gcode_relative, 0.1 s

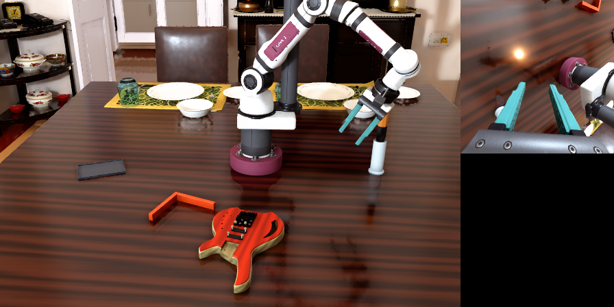R 166 266 940, -18 -45 -88, -42 -77 48, 46. Camera 1430 4 1467, -90 -6 -42, -6 100 -1

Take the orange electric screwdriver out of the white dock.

G91 G1 X-11.7 Y10.9 Z12.8 A3.0 B1.7 C2.0 S46.2
